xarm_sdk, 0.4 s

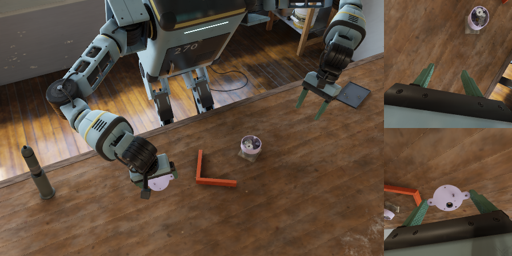R 510 -338 827, -20 27 -94, -25 -94 -21, 101. L 515 223 897, 6 -32 -94, -95 -31 5, 66. Base. Camera 1139 -537 1727, -62 31 -72, 44 90 1
right.set_servo_cartesian([509.7, -337.7, 827.3, -167.4, 15.0, -11.8])
right.set_gripper_position(777)
left.set_servo_cartesian([514.7, 222.8, 897.1, 177.2, -19.0, -71.2])
left.set_gripper_position(509)
base.move(0.0, 0.0, 0.0)

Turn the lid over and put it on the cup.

right.set_servo_cartesian([507.1, -279.0, 846.6, -158.1, 23.0, -21.1])
right.set_gripper_position(700)
left.set_servo_cartesian([512.0, 193.2, 901.5, 178.8, -33.2, -81.3])
left.set_gripper_position(586)
base.move(0.0, -0.2, 0.0)
